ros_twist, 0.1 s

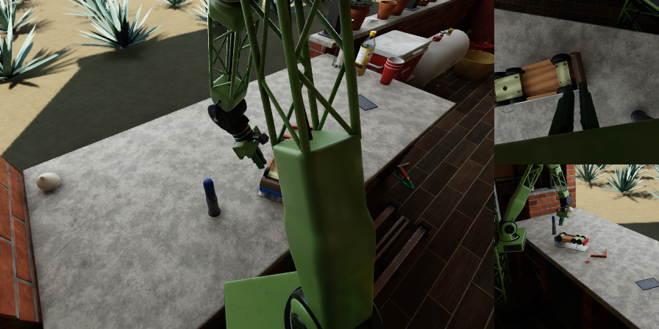R 516 56 160, -26 -45 -85, -86 52 -1, 11. Base. Head -8 48. Camera 18 184 740, 66 -9 -74, -14 -99 0

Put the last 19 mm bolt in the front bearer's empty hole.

twist: {linear: {x: 0.000, y: 0.000, z: 0.000}, angular: {x: 0.00, y: 0.00, z: 0.00}}
gripper: {position: 0.011}
cmd_vel: {linear: {x: 0.017, y: -0.039}, angular: {z: -0.07}}
head: {pan: 0.00, tilt: 0.00}
